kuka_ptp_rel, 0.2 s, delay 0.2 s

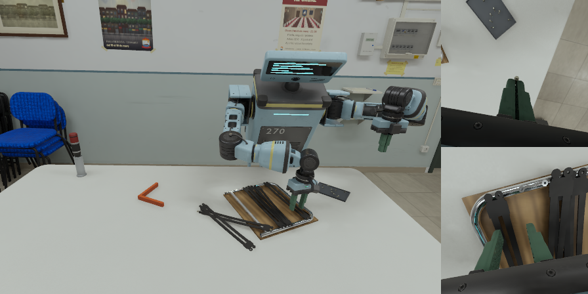R joints 104 14 -86 89 -108 95 51, 504 -34 46, 2 -9 -100, 38 -92 9, 37. L joints 123 60 -69 115 -78 111 -122, 438 300 276, 0 0 -100, 0 100 0, 2. Torso joints 377. Base. Camera 1355 -376 654, -92 3 -38, 2 100 2

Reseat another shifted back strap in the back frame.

R: PTP_REL {A1 1.38, A2 1.21, A3 0.47, A4 -2.90, A5 0.09, A6 0.46, A7 -1.97}
L: PTP_REL {A1 0.02, A2 -0.02, A3 0.00, A4 0.02, A5 0.01, A6 0.01, A7 0.05}
L: GRIP(0.0)
